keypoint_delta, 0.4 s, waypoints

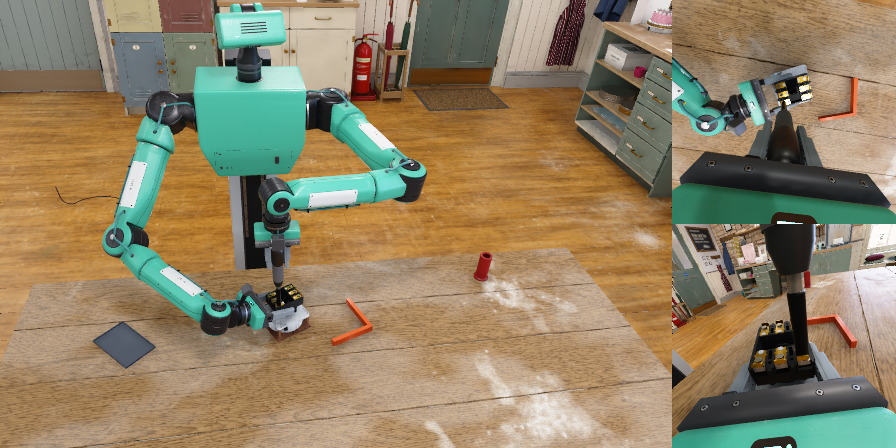R -96 1083 1113, 78 26 56, 58 0 -81, 66. L -105 907 1079, 1 100 1, 99 -1 16, 34. Base. Camera 1166, 3 58 81, 100 -5 0

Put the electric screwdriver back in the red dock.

R500500500506500493494500509 L511474504489500499508500502 B500500500
